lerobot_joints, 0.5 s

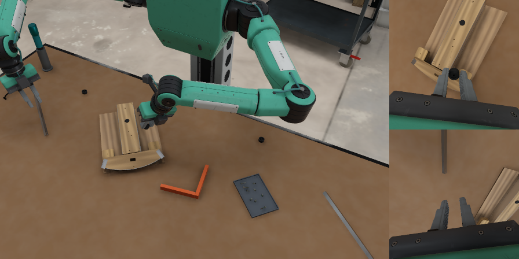R joints 116 47 -125 86 -58 69 -39, 653 -313 172, 0 24 -97, -91 39 10, 22. L joints 81 43 -78 109 -82 72 -61, 550 88 160, 0 -47 -88, -83 50 -27, 21. Torso joints 544. Base. Camera 1224 630 1034, -60 -33 -73, -47 88 0
{"right_j1.pos": 116.0, "right_j2.pos": 47.2, "right_j3.pos": -125.4, "right_j4.pos": 86.0, "right_j5.pos": -58.3, "right_j6.pos": 69.4, "right_j7.pos": -39.0, "right_grip.pos": 20, "left_j1.pos": 80.5, "left_j2.pos": 43.3, "left_j3.pos": -77.9, "left_j4.pos": 109.1, "left_j5.pos": -82.2, "left_j6.pos": 72.0, "left_j7.pos": -60.6, "left_grip.pos": 19, "t1.pos": 544.2, "forward.pos": 0.0, "left.pos": 0.0, "turn_left.pos": 0.0}

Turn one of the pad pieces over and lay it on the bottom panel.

{"right_j1.pos": 108.1, "right_j2.pos": 48.1, "right_j3.pos": -126.3, "right_j4.pos": 88.0, "right_j5.pos": -75.0, "right_j6.pos": 67.5, "right_j7.pos": -23.6, "right_grip.pos": 20, "left_j1.pos": 84.8, "left_j2.pos": 34.0, "left_j3.pos": -89.3, "left_j4.pos": 106.5, "left_j5.pos": -93.9, "left_j6.pos": 86.6, "left_j7.pos": -65.3, "left_grip.pos": 14, "t1.pos": 541.9, "forward.pos": 0.0, "left.pos": 0.1, "turn_left.pos": 0.0}
